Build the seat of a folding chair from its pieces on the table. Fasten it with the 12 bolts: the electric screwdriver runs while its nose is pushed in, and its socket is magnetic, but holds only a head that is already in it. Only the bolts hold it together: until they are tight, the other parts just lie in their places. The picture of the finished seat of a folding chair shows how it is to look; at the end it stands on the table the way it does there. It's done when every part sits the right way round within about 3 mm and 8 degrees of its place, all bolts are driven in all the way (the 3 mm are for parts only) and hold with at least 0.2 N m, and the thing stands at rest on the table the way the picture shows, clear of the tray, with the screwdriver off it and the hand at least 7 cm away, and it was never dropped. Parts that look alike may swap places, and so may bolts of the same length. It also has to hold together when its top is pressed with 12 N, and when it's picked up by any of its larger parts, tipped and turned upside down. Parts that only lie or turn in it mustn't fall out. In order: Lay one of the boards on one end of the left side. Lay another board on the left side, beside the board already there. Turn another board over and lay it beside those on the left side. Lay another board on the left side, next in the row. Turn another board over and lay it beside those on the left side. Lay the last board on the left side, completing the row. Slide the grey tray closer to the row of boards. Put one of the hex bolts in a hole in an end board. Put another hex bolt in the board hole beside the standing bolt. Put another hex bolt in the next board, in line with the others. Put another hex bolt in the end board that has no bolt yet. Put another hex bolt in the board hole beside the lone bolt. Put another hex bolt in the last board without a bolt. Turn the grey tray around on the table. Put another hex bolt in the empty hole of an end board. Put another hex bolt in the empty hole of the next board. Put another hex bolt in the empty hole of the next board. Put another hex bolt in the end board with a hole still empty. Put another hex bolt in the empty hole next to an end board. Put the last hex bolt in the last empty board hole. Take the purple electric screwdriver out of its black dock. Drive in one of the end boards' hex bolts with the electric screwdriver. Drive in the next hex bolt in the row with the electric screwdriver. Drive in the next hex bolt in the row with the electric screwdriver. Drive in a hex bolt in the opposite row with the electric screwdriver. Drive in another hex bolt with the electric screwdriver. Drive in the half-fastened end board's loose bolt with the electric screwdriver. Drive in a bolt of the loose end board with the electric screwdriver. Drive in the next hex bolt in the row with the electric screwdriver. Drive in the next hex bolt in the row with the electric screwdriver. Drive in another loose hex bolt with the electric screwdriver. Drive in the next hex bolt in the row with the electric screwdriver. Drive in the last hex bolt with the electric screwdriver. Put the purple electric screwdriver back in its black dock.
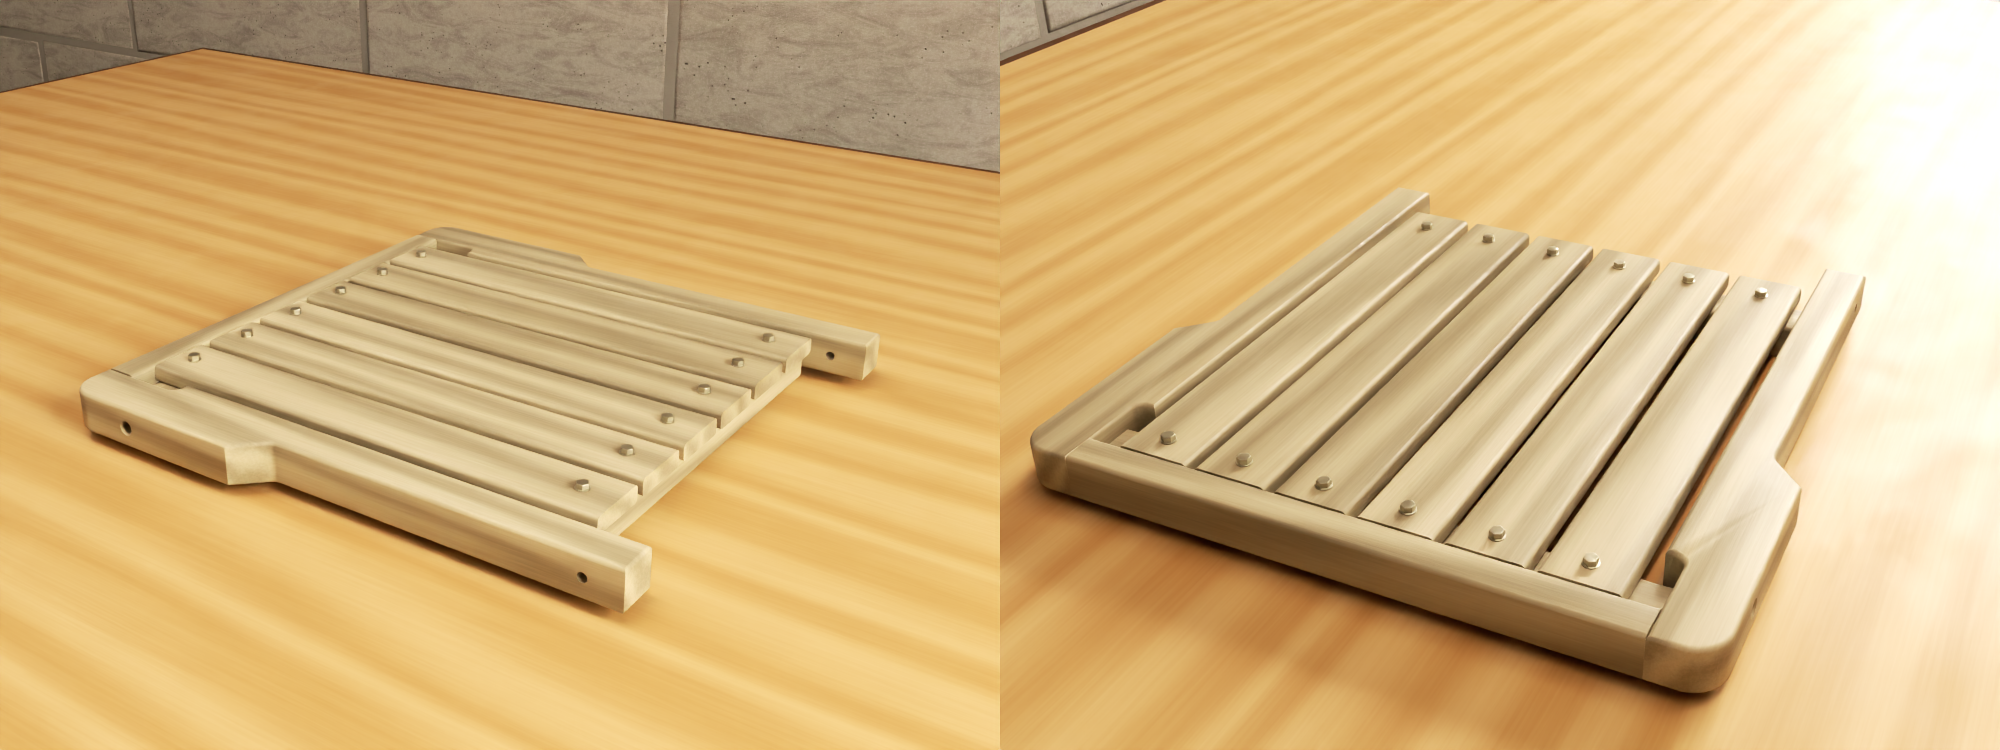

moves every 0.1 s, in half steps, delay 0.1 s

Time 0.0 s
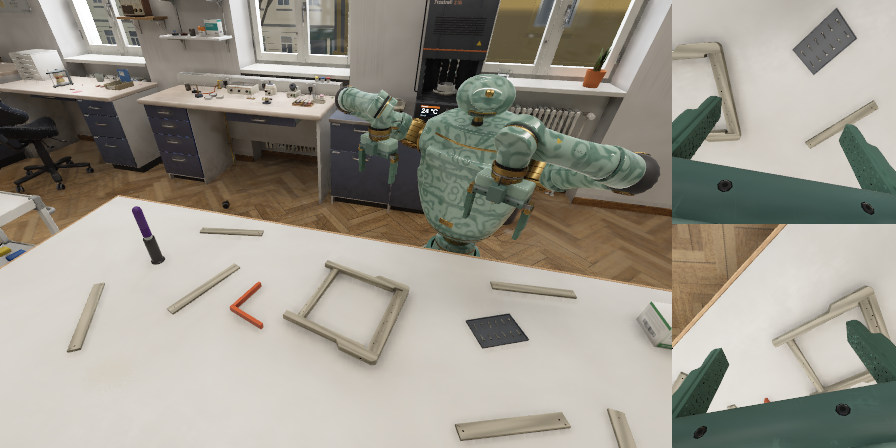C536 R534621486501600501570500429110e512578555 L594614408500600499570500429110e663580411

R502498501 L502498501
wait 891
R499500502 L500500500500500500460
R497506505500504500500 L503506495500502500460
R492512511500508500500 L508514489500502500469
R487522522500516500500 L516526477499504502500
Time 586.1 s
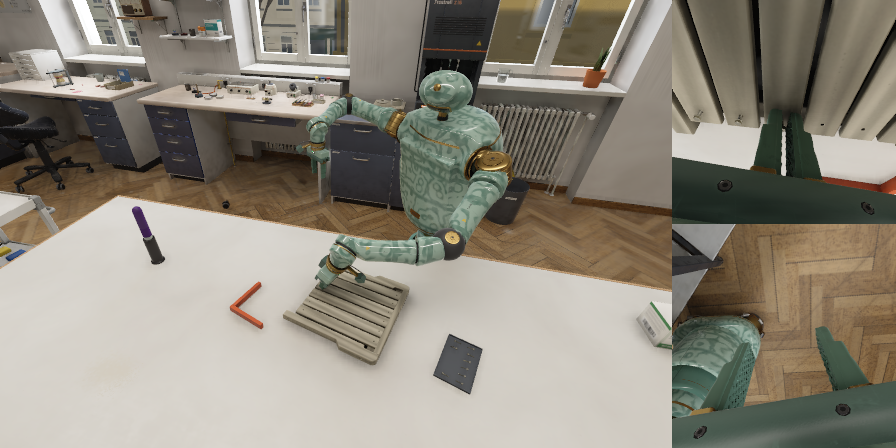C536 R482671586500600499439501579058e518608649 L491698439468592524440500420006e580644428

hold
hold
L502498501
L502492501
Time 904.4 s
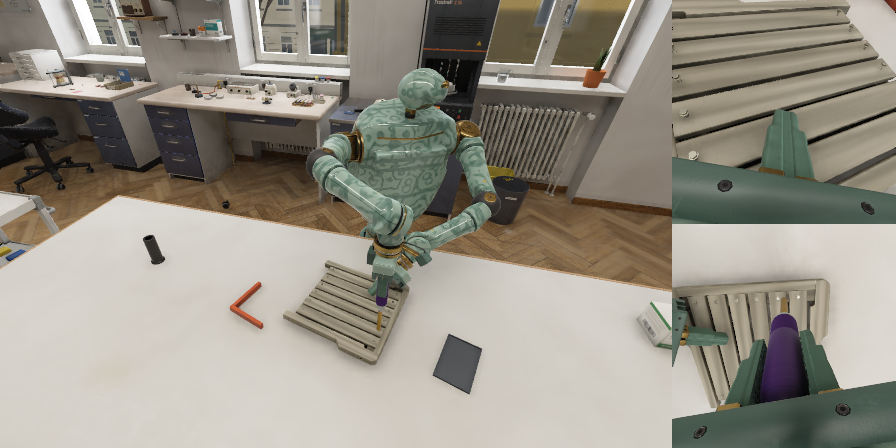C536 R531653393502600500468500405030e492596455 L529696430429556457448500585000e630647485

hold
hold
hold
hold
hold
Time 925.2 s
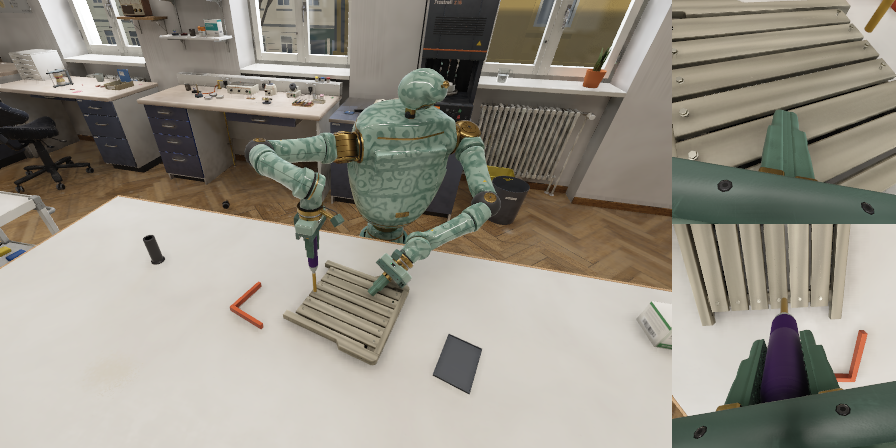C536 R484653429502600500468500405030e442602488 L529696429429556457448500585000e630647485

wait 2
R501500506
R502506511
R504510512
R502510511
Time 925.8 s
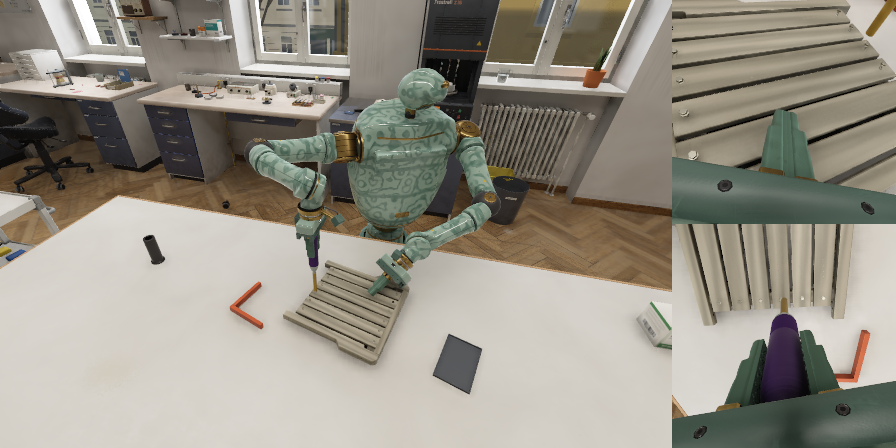C536 R485655431502600500468500405030e441603489 L529696429429556457448500585000e630647485

R503510507
R500510503
R500510500
R500510500
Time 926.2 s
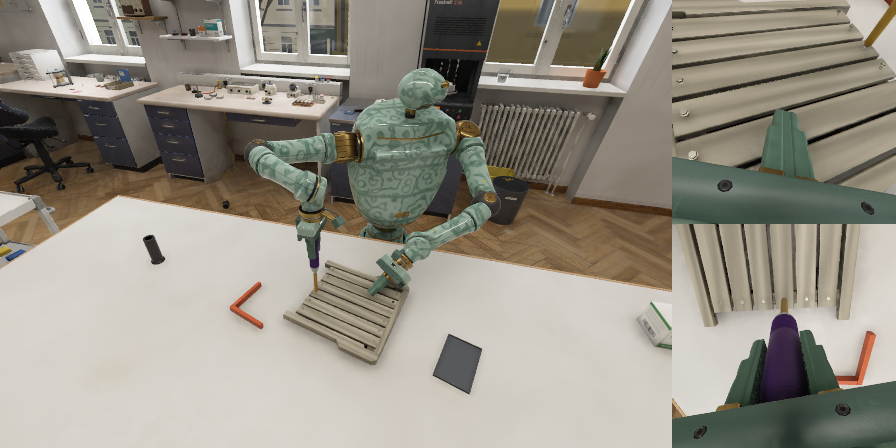C536 R485657432502600500468500405030e441604490 L529696430429556457448500585000e630647485

R500510500
R500510500
L500512500
R500508500
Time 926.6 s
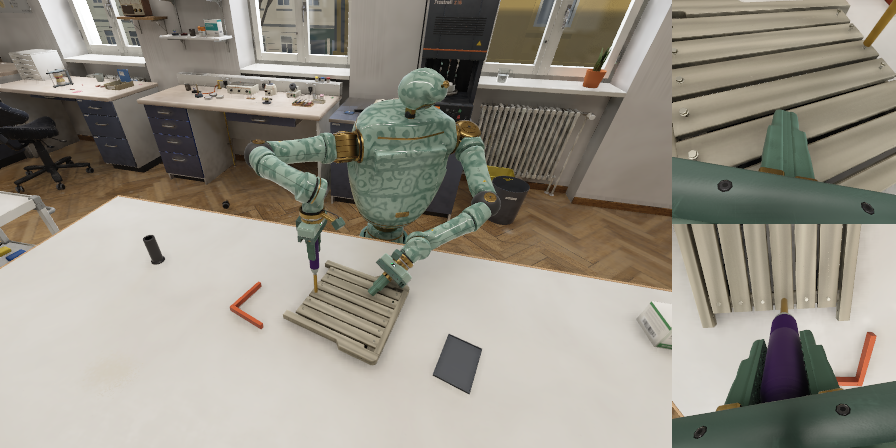C536 R485658432501600500468500405030e441604489 L529696430429556457448500585000e630647485

hold
R500508500
hold
R500510500
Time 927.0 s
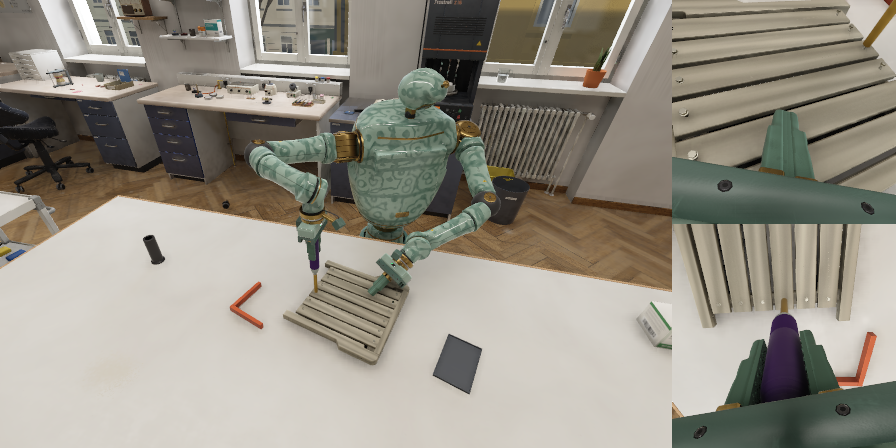C536 R485658432501600499468500405030e441604489 L529696430429556457448500585000e630647485

hold
hold
hold
hold
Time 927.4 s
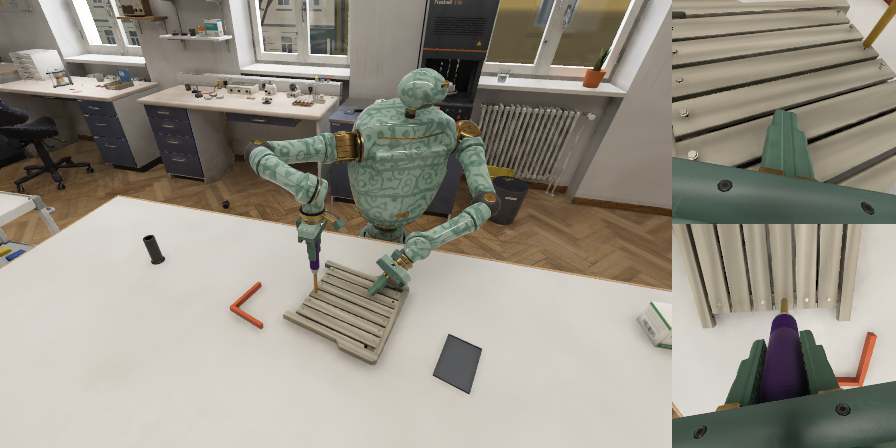C536 R485658432501600499468500405030e441604489 L529696430429556457448500585000e630647485

hold
hold
hold
R499508502
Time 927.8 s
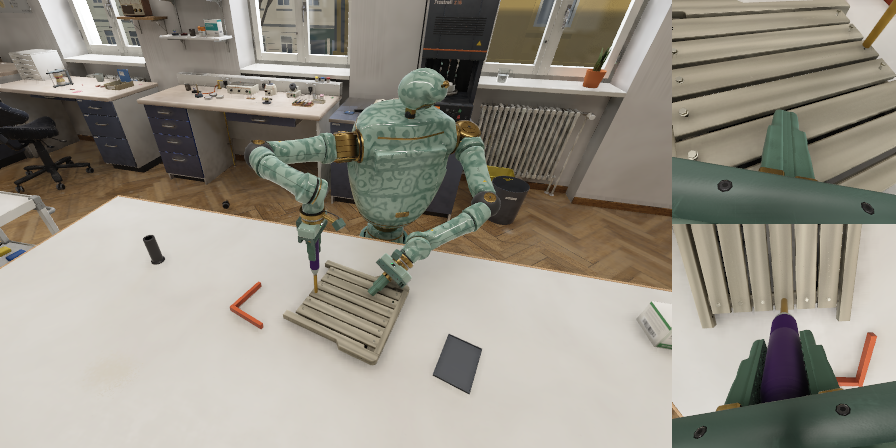C536 R485658432501600499468500405030e441604489 L529696430429556457448500585000e630647485

Re497544498
Le494500501
R498510499
L500510500
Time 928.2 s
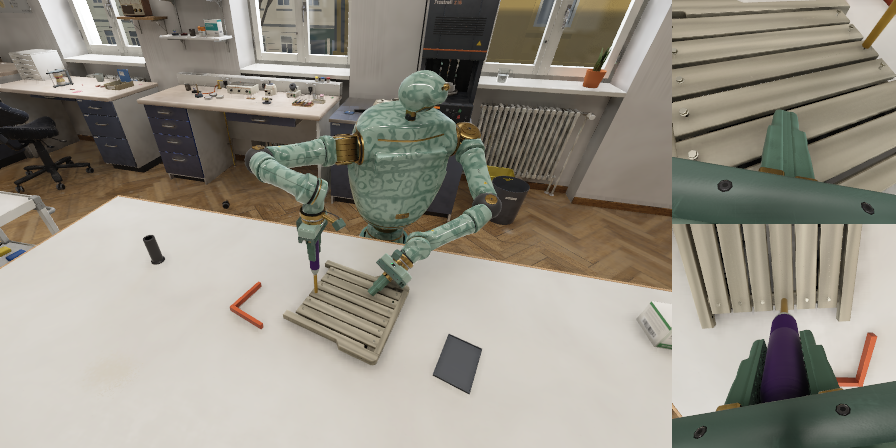C536 R485658432501600499468500405030e441607489 L528696430429556457448500585000e630647485

hold
L501512498
hold
L502512501
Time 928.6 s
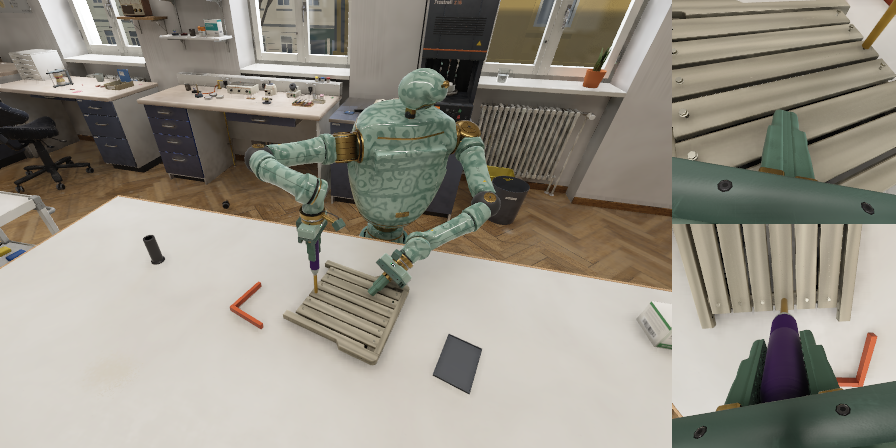C536 R485659432501600499468500405030e441607489 L529696429429556457448500585000e630647485

hold
hold
hold
hold
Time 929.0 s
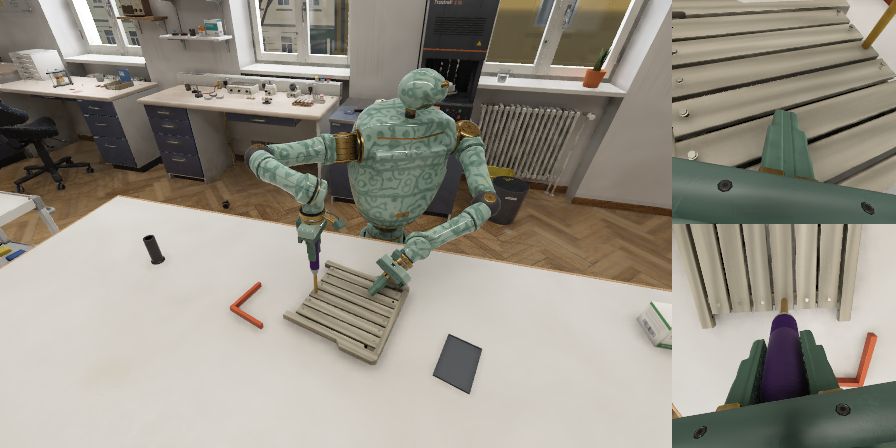C536 R485659432501600499468500405030e440607489 L529696430429556457448500585000e630647485

R500508500
R500510500
hold
hold
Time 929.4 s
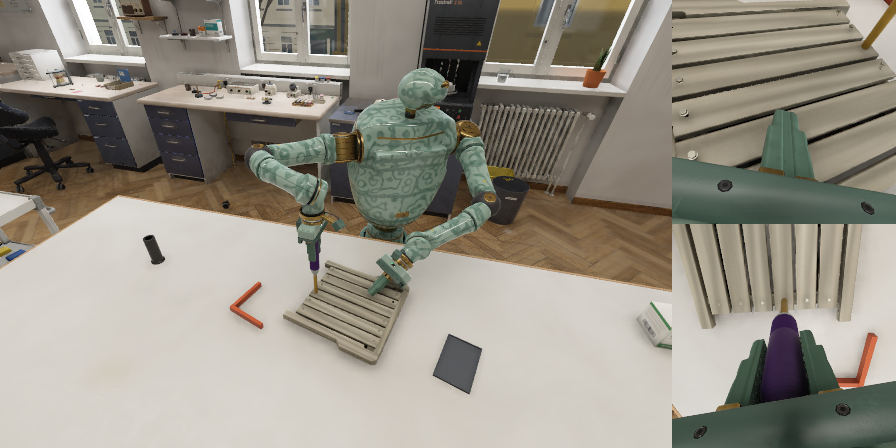C536 R485659432501600499468500405030e441607489 L529696430429556457448500585000e630647485

R500508500
R500510500
hold
hold
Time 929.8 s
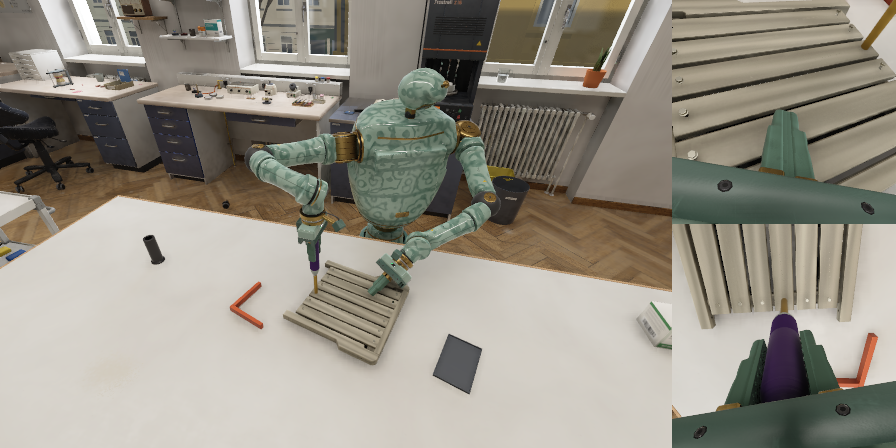C536 R485659432501600499468500405030e441608489 L529696430429556457448500585000e630647485

hold
R498510499
hold
hold
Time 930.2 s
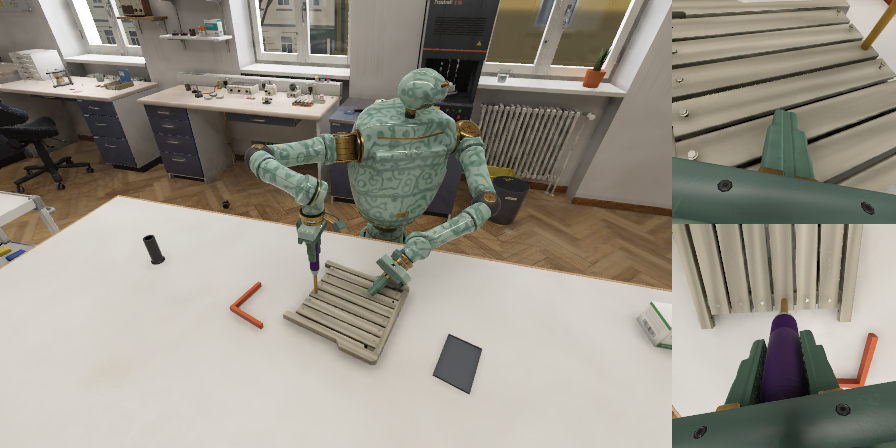C536 R485660432501600500468500405030e441608489 L529696430429556457448500585000e630647485

hold
hold
R500510500
hold
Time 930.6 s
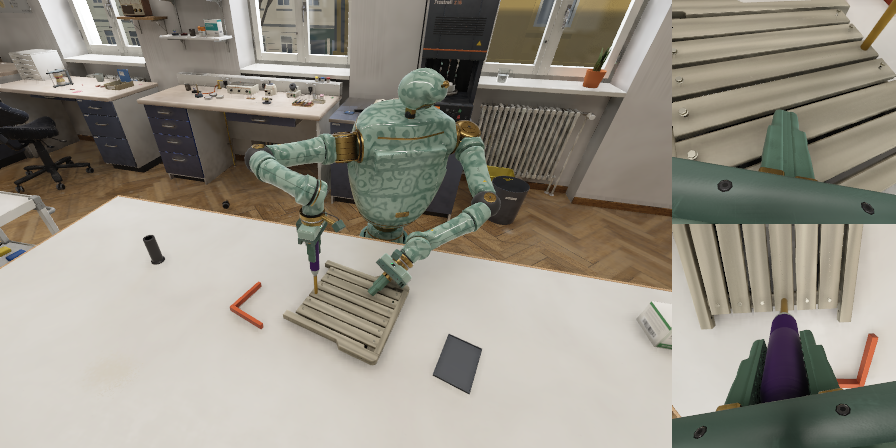C536 R485660432501600500469500405030e441608489 L529696430429556457448500585000e630647485

hold
R497510500501502498500
hold
hold
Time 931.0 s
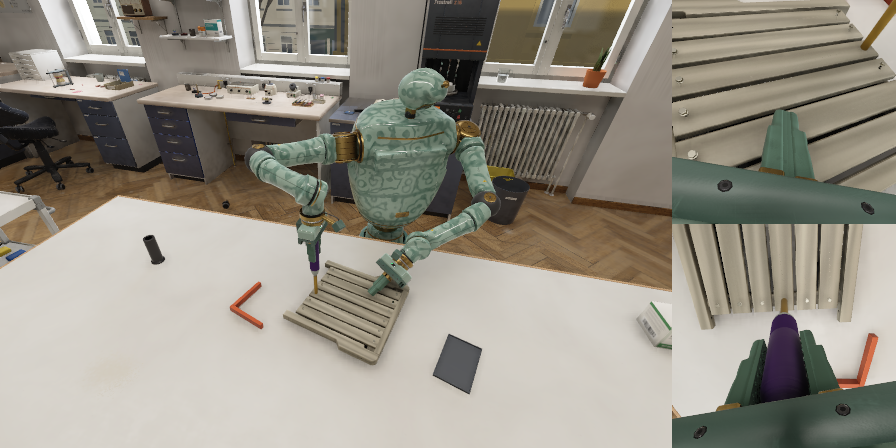C536 R485660432501600499468500405030e440608489 L529696430429556457448500585000e630647485

R500510500
hold
hold
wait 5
Re498546499
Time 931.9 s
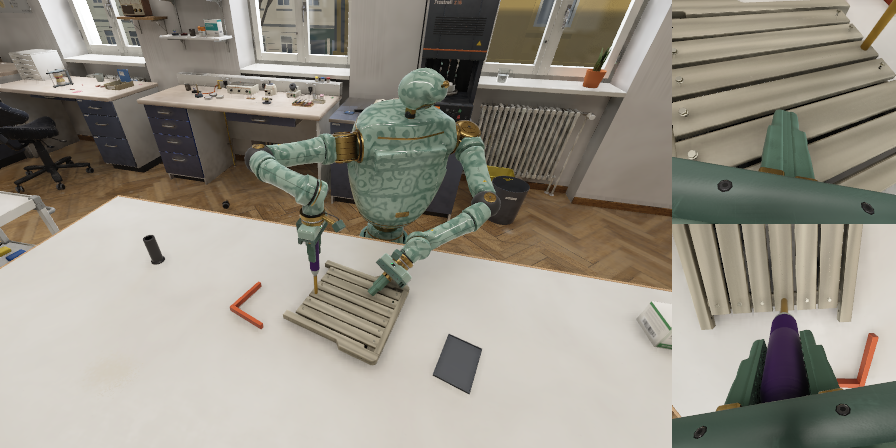C536 R485660432501600499468500405030e441608489 L529696430429556457448500585000e630647485

Le496500499
hold
L500510500
R500506500
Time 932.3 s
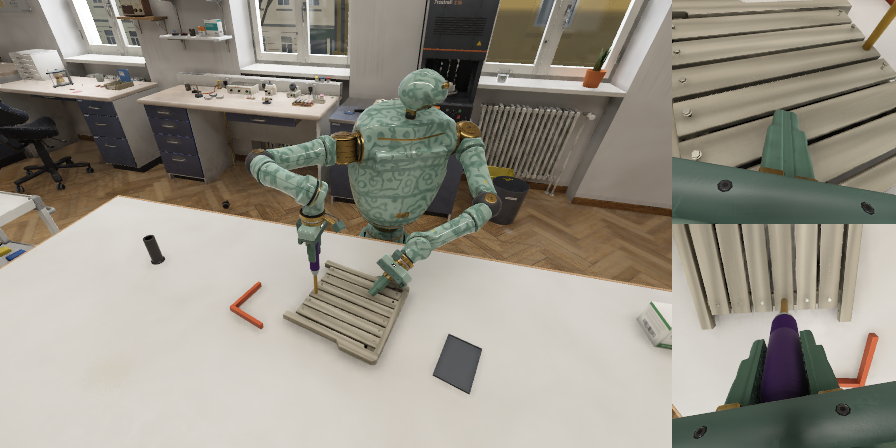C536 R485660432501600499468500405030e440611489 L528696430429556457448500585000e630647485

R501500498
R501492498 L501512498
R500482500
R500472497
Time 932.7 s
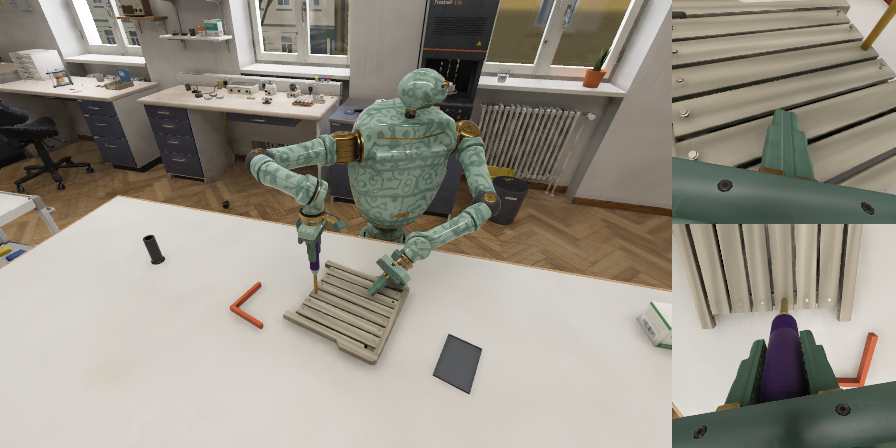C536 R485659432501600500468500405030e441611489 L529696429429556457448500585000e630647485

R496466492 L502510501
R491474484
R487484476
R487492476
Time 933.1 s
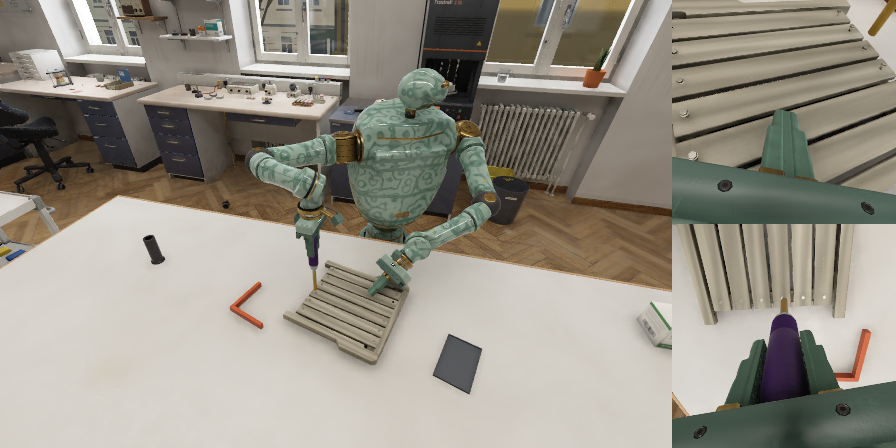C536 R484653429502600500468501405030e442609487 L529696429429556457448500585000e630646485

R491496484
R495498489
hold
hold
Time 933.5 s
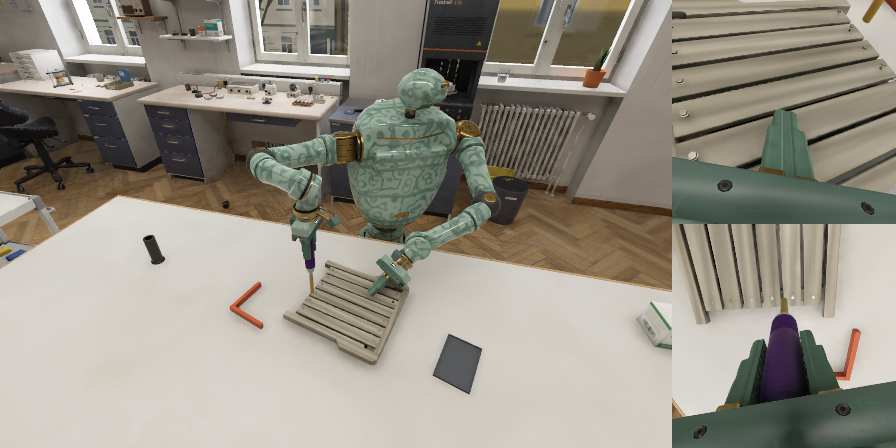C536 R482652426502600500468500405030e443609486 L528696429429556457448500585000e630646485

hold
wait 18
R497500498
R494504491
R493508485
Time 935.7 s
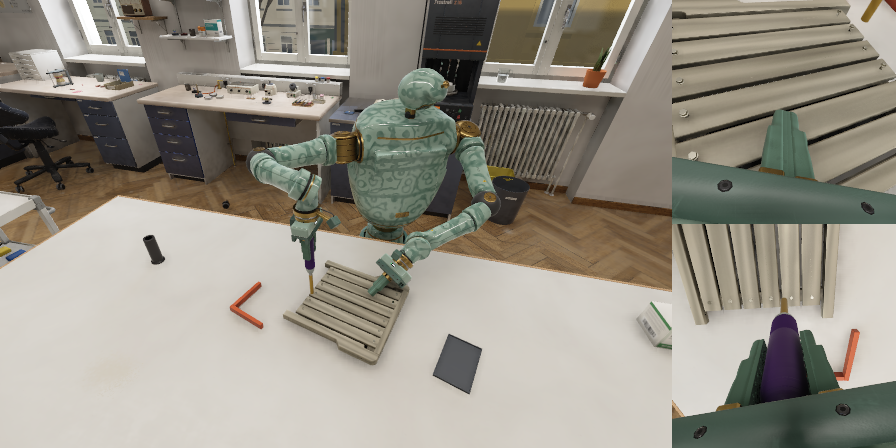C536 R482653426502600500468500405030e443609486 L528696429429556457448500585000e630646485

R495510487
R496510492
R498510496
R498510499
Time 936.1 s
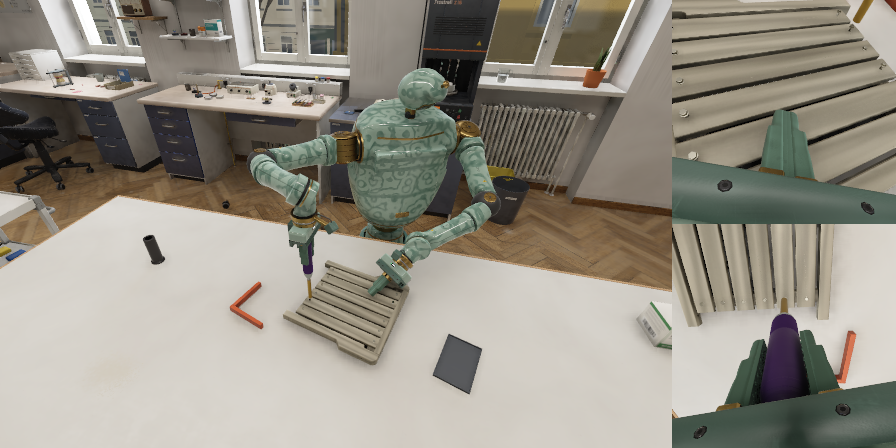C536 R481655423502600500468501405030e443610485 L528696429429556457448500585000e630646485

R500510500
R500510500
R500510500
R500512500
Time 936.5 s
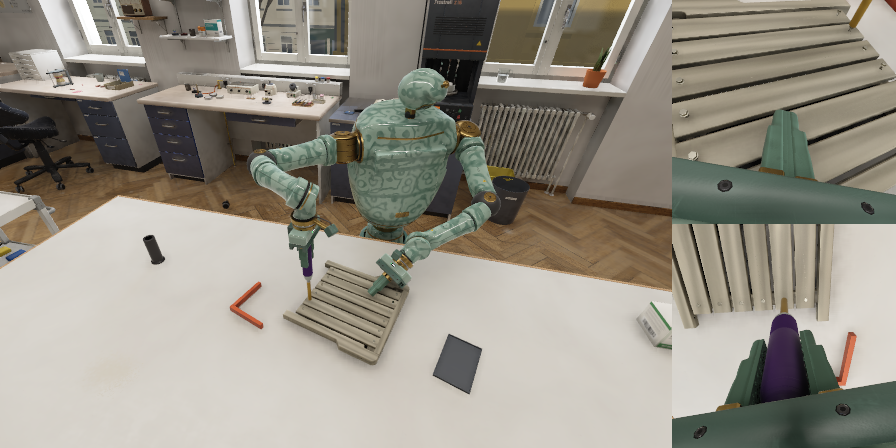C536 R481657423501600500468500405030e443610485 L529696429429556457448500585000e630646485

R500508500
L502512501
R500508500
R500508500
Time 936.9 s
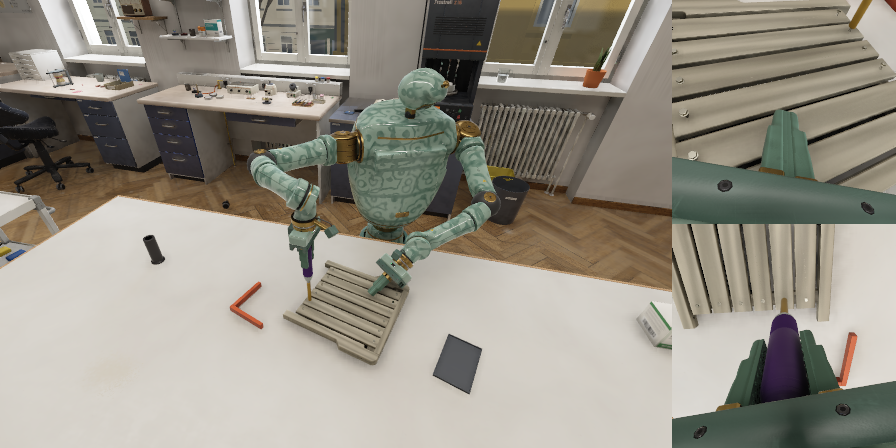C536 R481658423501600500468500405030e443610485 L529696430429556457448500585000e630647485

R500508500
hold
R500510500
hold
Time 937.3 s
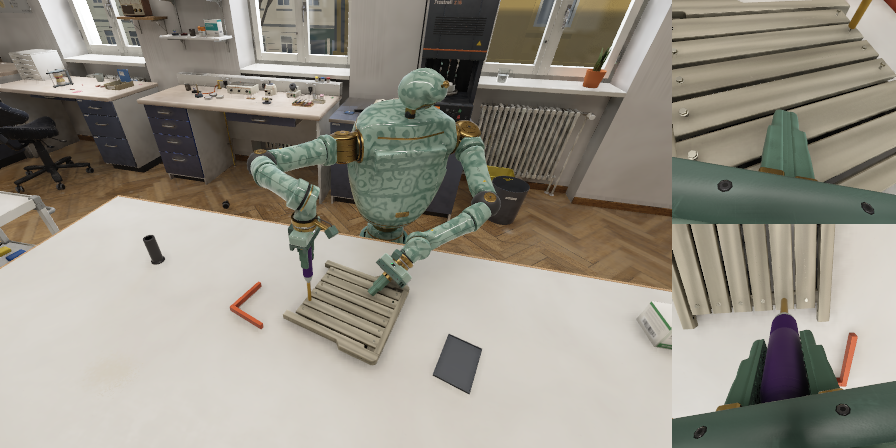C536 R481658423501600500468500405030e443610485 L529696430429556457448500585000e630647485

hold
hold
hold
hold
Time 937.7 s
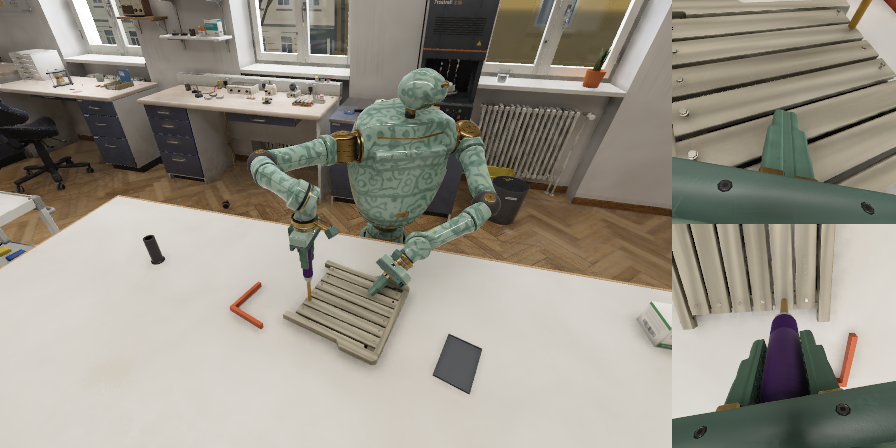C536 R481658423501600500468500405030e443610485 L529696430429556457448500585000e630647485

hold
hold
Re501524498
hold
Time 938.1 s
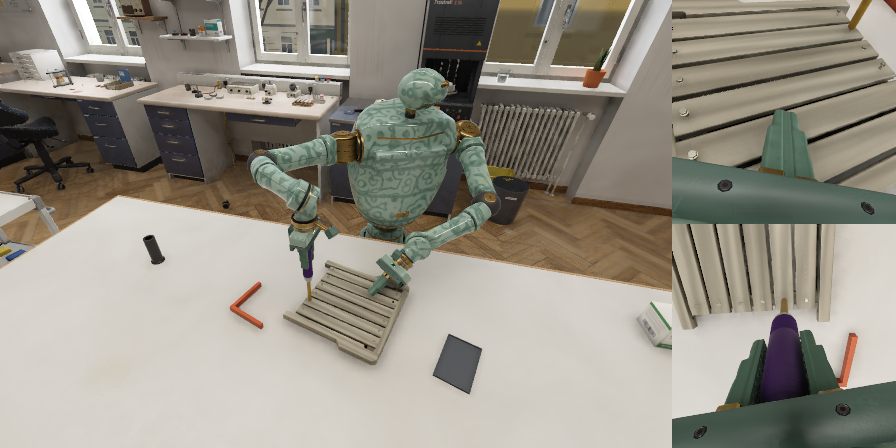C536 R481658423501600500468500405030e443612485 L529696430429556457448500585000e630646485

hold
hold
hold
hold
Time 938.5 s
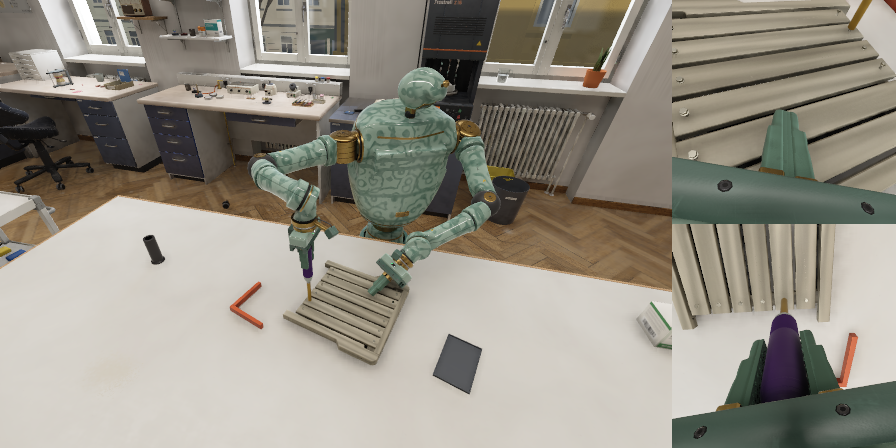C536 R481658423501600500468500405030e443613485 L529696430429556457448500585000e630646485

hold
hold
hold
hold
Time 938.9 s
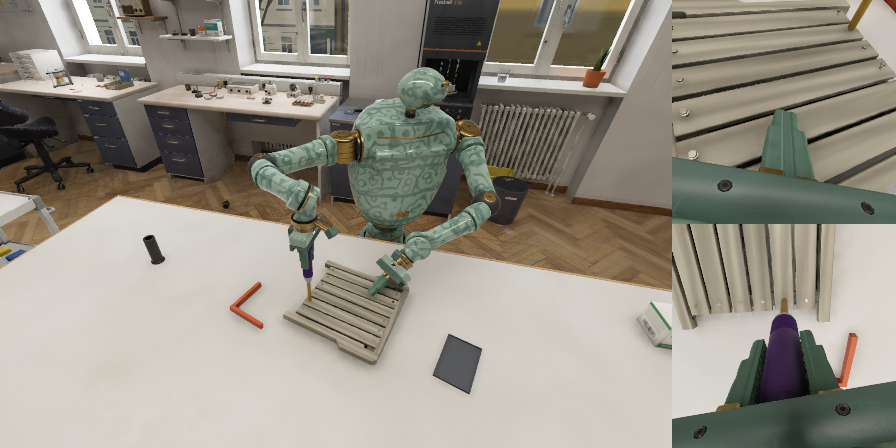C536 R481658423501600500468500405030e443613485 L529696430429556457448500585000e630646485

hold
R500508500
R500510500
hold
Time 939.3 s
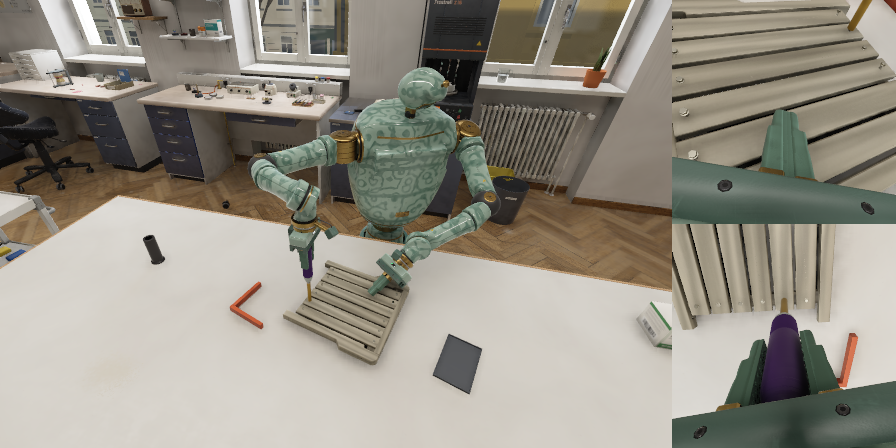C536 R481659423501600500468500405030e443613485 L529696430429556457448500585000e630646485

R501508498
R500510497
hold
hold
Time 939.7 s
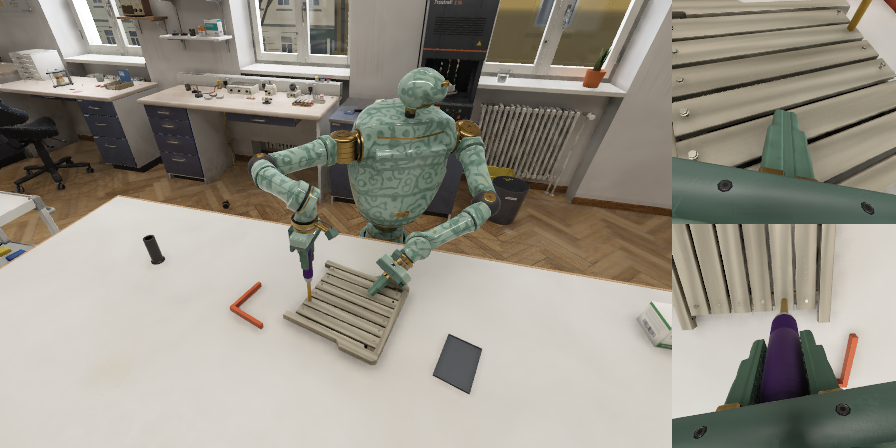C536 R481659423501600500468500405030e443613485 L529696430429556457448500585000e630646485

R500510500
hold
hold
hold
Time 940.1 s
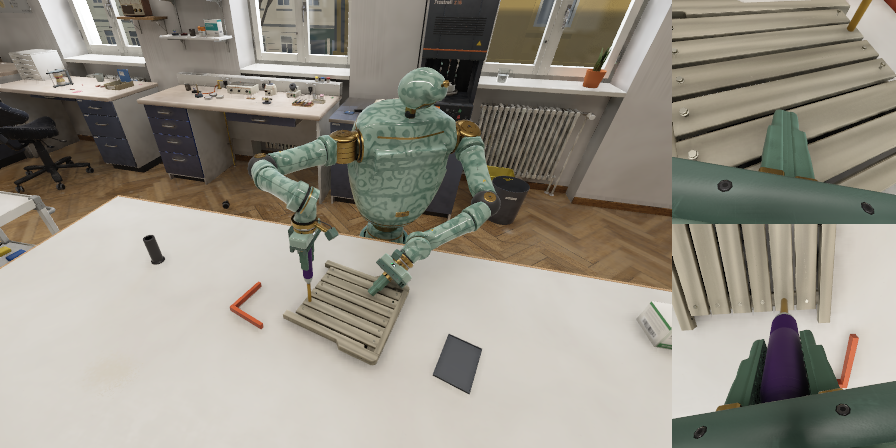C536 R481659423501600500468500405030e443614485 L529696430429556457448500585000e630646485

R500510500
hold
hold
hold
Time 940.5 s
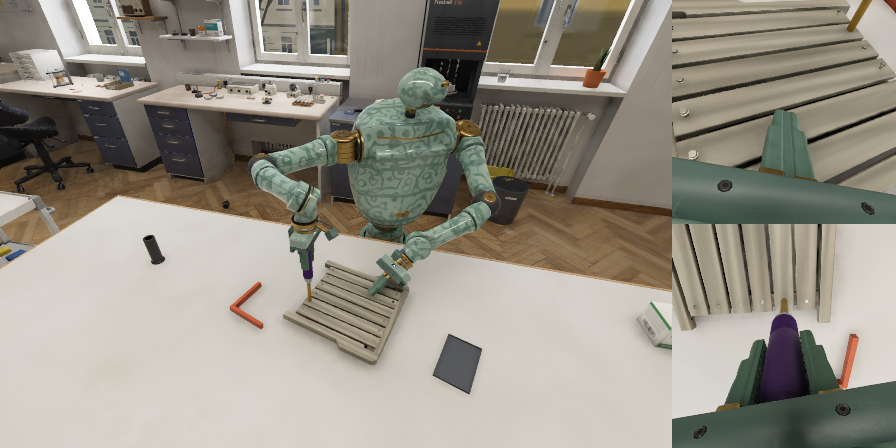C536 R481660423501600500468500405030e443614485 L529696430429556457448500585000e630646485

R498510499 L500510500
hold
hold
R501510498
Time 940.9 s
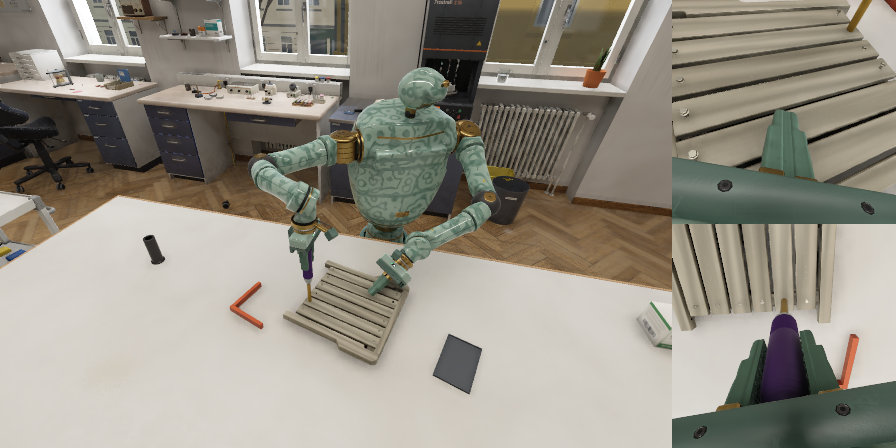C536 R481660423501600500468500405030e443614485 L529696430429556457448500585000e630646485

hold
R500512500
R498510499
hold
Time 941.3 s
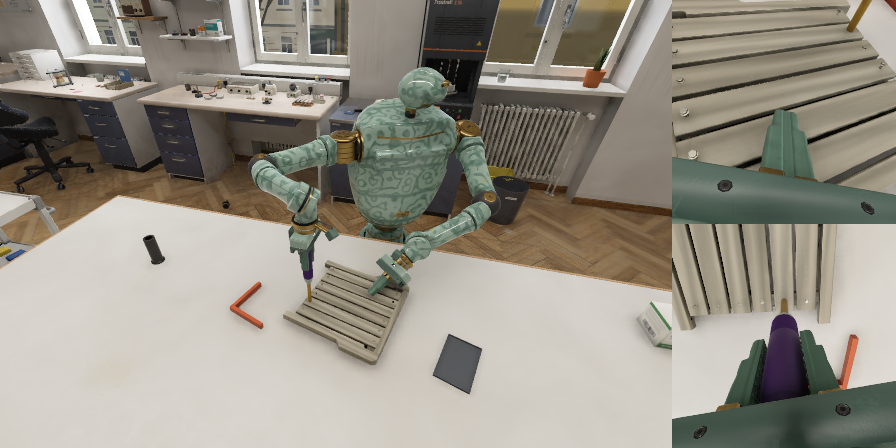C536 R481660423501600500468500405030e443614485 L529696430429556457448500585000e629646485

L500512500
hold
hold
hold
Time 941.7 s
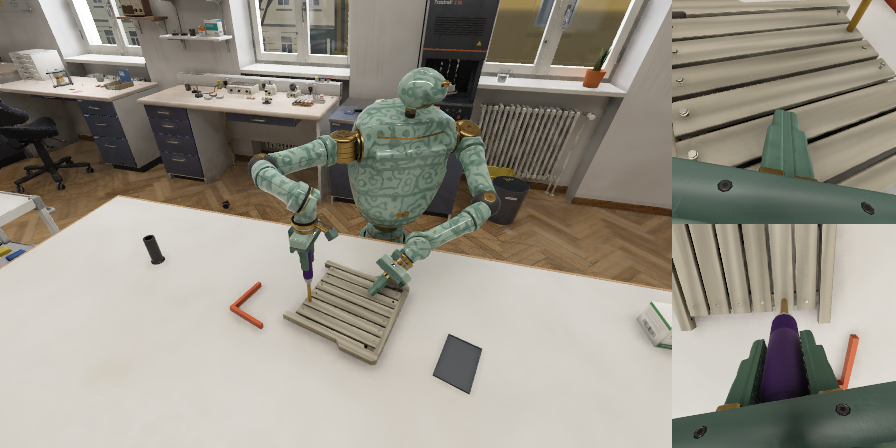C536 R481660423501600500468500405030e443614485 L529696430429556457448500585000e629646485

hold
Re499518502
hold
hold
hold
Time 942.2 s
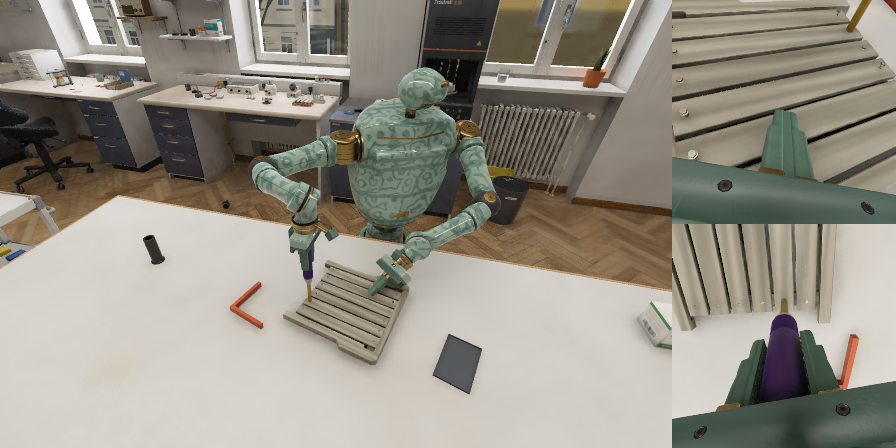C536 R481660423501600500468500405030e443616484 L529696430429556457448500585000e630647485

R500508500
R500502500 L500510500
R500492500
R498482499
